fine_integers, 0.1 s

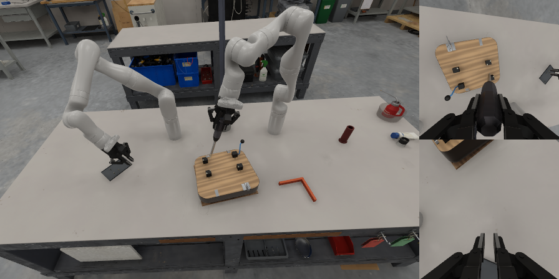R 370 -519 137, 0 43 -90, 89 -41 -19, 15. L 394 -44 363, 2 -24 -97, -1 -97 24, 30. Camera 1043 -76 929, -71 -2 -71, 2 100 -5
37015,-51868,13675,-23402,-14402,-3212,1517,39367,-4437,36327,29029,-36,350,3049

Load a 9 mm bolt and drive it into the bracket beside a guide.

35872,-56780,11042,-25536,-13522,-1951,1078,39491,743,35954,30254,-58,360,1962
